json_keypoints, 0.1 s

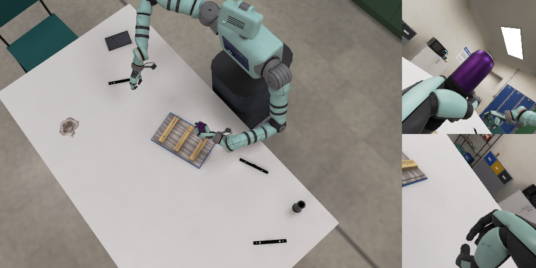R 549 -297 127, 0 0 -100, 97 25 0, 3, tips 15 28 90, 15 51 92, 6 37 62. L 458 107 210, -20 -97 13, -98 18 -12, 0, tips 31 -54 86, 16 -28 62, 5 -27 61. Base. Camera 830 697 1909, -19 -29 -94, -76 64 -5
{"right": {"points": [548.6, -296.3, 247.3, 538.0, -299.3, 127.3, 559.9, -293.7, 127.3], "thumb": [15.1, 28.4, 90.2], "index": [15.4, 50.6, 91.6], "middle": [5.6, 36.6, 61.8]}, "left": {"points": [481.9, 223.3, 195.5, 448.1, 108.5, 209.3, 467.6, 104.9, 211.7], "thumb": [30.7, -53.9, 85.9], "index": [16.4, -28.3, 61.6], "middle": [4.5, -27.3, 60.9]}, "base": [0.0, 0.0, 0.000]}

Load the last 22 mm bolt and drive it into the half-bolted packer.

{"right": {"points": [548.9, -296.2, 246.9, 538.1, -299.4, 126.9, 560.0, -293.7, 126.9], "thumb": [15.1, 29.2, 90.3], "index": [15.4, 50.1, 91.6], "middle": [5.6, 36.6, 61.9]}, "left": {"points": [468.7, 219.1, 180.6, 435.5, 104.2, 194.9, 455.0, 100.6, 197.5], "thumb": [27.9, -63.4, 80.1], "index": [17.5, -38.5, 42.9], "middle": [3.8, -37.3, 47.0]}, "base": [0.0, -0.1, 0.000]}
